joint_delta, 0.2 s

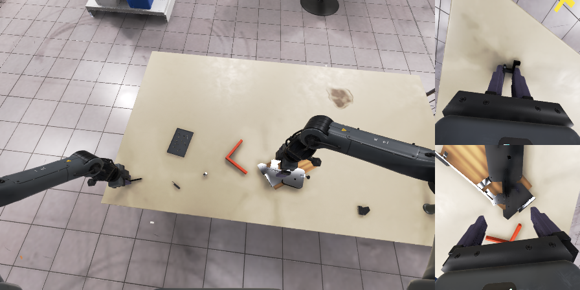R joints 75 49 -106 102 -64 -15 60, 420 -270 147, 0 1 -100, -99 17 0, 94. L joints 66 57 -122 81 -36 -6 38, 374 442 13, 0 0 -100, 98 22 0, 22. Torso joints 547. Base. Head 0 69. Camera 216 0 894, 36 0 -93, 0 -100 0

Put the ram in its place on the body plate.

R498504503501507506495500 L508508502513492496501496 B500500500 E500500
